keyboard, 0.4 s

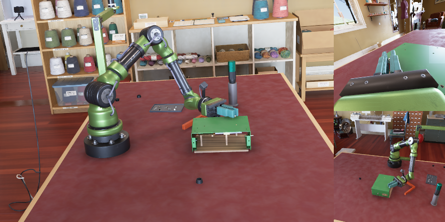R 198 582 1546, 66 1 -75, -75 -1 -66, 11. Camera 680, -3 34 94, 100 8 0

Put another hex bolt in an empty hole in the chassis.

> a4 r13 w4
